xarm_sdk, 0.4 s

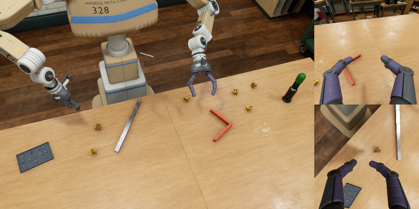R 389 -276 151, 4 27 -96, 73 65 21, 30, tips 0 -33 150, 0 14 146. L 499 298 187, 87 -16 -47, -18 -98 0, 70, tips 0 44 146, 0 -43 147. Base. Camera 1156 -126 1131, -56 17 -81, 29 96 1
right.set_servo_cartesian([388.8, -275.5, 150.9, 167.6, -10.0, 134.2])
right.set_gripper_position(206)
right.move_thumb(0.0, -33.2, 149.6)
right.move_index(0.0, 13.9, 146.0)
left.set_servo_cartesian([498.9, 297.7, 187.2, -179.7, -62.1, -10.6])
left.set_gripper_position(471)
left.move_thumb(0.0, 43.5, 145.8)
left.move_index(0.0, -43.0, 146.6)
base.move(0.0, 0.0, 0.0)

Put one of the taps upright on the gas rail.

right.set_servo_cartesian([408.5, -237.7, 103.4, 169.0, -24.3, 106.3])
right.set_gripper_position(469)
right.move_thumb(0.0, -43.4, 145.5)
right.move_index(0.0, 42.7, 146.1)
left.set_servo_cartesian([498.9, 297.7, 187.2, -179.7, -62.2, -10.6])
left.set_gripper_position(475)
left.move_thumb(0.0, 43.9, 145.8)
left.move_index(0.0, -43.3, 146.6)
base.move(0.1, -0.2, 0.0)
